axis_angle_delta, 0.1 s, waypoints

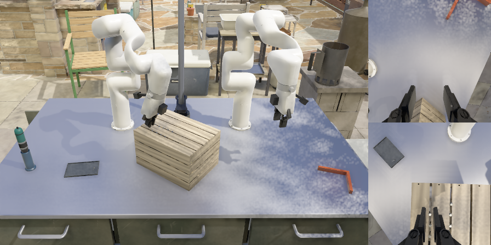R 401 -133 242, -18 -24 -96, -81 58 0, 13. L 401 431 249, 0 0 -100, 98 17 0, 50. Camera 1581 5 976, -85 1 -53, 1 100 0

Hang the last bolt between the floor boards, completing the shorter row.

right position: 0.3 -1.2 2.0; rotation: -0.59 0.14 -0.80 0.9; gripper: 2.0
left position: 0.0 0.0 0.1; rotation: 0.33 0.11 0.94 0.8
